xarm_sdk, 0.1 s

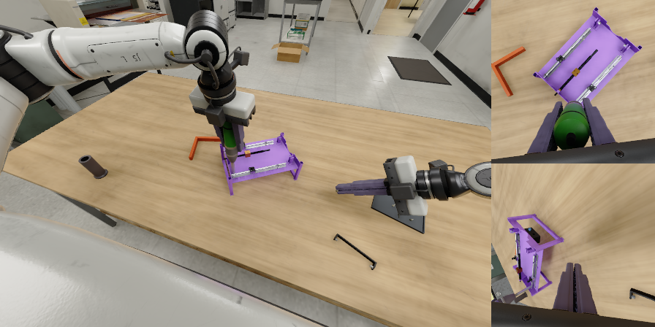R 489 -162 106, 17 69 -71, -55 -53 -65, 2. L 466 170 211, 20 -2 -98, -9 -100 0, 37. Base. Head 18 50. Camera 143 24 541, 61 20 -76, 32 -95 0
right.set_servo_cartesian([489.2, -162.1, 106.4, -137.5, 16.8, -31.2])
right.set_gripper_position(11)
left.set_servo_cartesian([465.8, 169.9, 211.0, -179.9, -11.8, -5.1])
left.set_gripper_position(244)
base.move(0.0, 0.0, 0.0)
head.move(18.4, 49.7)

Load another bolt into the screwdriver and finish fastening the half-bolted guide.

right.set_servo_cartesian([472.2, -125.7, 107.9, -132.7, 30.3, -38.8])
right.set_gripper_position(0)
left.set_servo_cartesian([465.8, 169.8, 214.0, -179.9, -11.8, -3.6])
left.set_gripper_position(0)
